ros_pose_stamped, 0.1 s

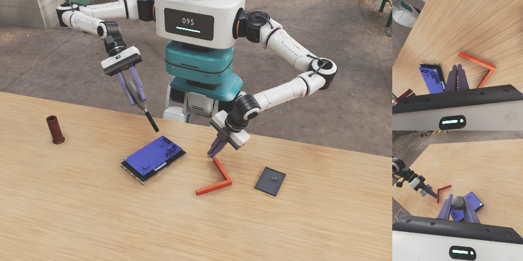R 479 -33 255, 41 62 -67, 50 -76 -41, 30. L 435 230 72, -2 -40 -92, 29 88 -39, 4. Base. Camera 1254 525 893, -71 -31 -64, -41 91 1
right_pose: {position: {x: 0.4786, y: -0.0327, z: 0.2549}, orientation: {x: -0.894, y: -0.186, z: -0.287, w: 0.289}}
right_gripper: {position: 0.0305}
left_pose: {position: {x: 0.4350, y: 0.2299, z: 0.0723}, orientation: {x: 0.145, y: 0.968, z: -0.204, w: 0.020}}
left_gripper: {position: 0.0036}
base: {forward: 0.0000, left: 0.0000, turn_left: 0.000}

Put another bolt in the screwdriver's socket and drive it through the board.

right_pose: {position: {x: 0.4784, y: -0.0328, z: 0.2557}, orientation: {x: -0.894, y: -0.186, z: -0.288, w: 0.290}}
right_gripper: {position: 0.0004}
left_pose: {position: {x: 0.4453, y: 0.1798, z: 0.0771}, orientation: {x: 0.323, y: 0.918, z: -0.214, w: 0.078}}
left_gripper: {position: 0.0000}
